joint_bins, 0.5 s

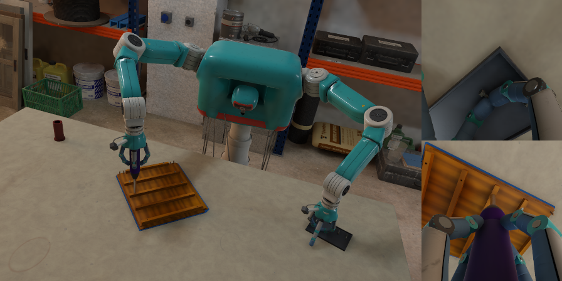R joints 99 58 -109 78 -65 67 11, 549 -318 168, 0 2 -100, -94 -34 -1, 29, tips 0 -21 122, 21 0 122, 0 22 122, -21 0 122. L joints 72 62 -97 84 -88 57 -74, 488 372 2, 0 0 -100, -35 -94 0, 0, tips 0 6 111, 96 0 109, 0 -6 111, -96 0 109. Torso joints 424. Base. Camera 1486 69 915, -84 -12 -53, -21 97 12

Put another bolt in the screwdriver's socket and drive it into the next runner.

128 128 128 128 128 128 128 29 128 128 128 128 128 128 128 128 128 129 128 127 128 128 128 128 128 128 128 0 128 127 126 122 128 133 128 130 124 133 128 132 128 128 128 128
